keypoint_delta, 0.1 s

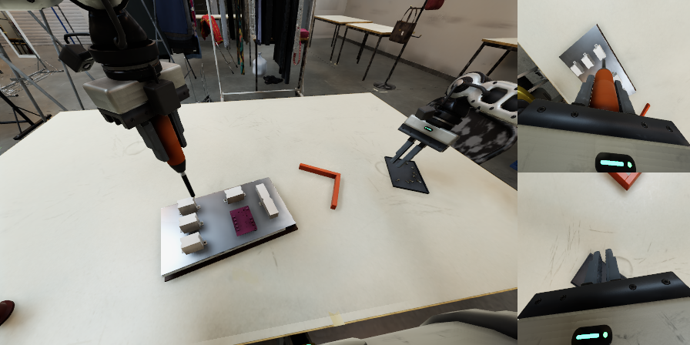R 412 346 377, -35 92 -16, -50 -4 87, 9. L -158 192 248, 0 100 0, 44 0 90, 34. Base. Head -8 46. Camera 421, 0 72 69, 100 0 0

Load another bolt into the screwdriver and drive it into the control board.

R529499522538513511531513518 L500498500485501469516501531
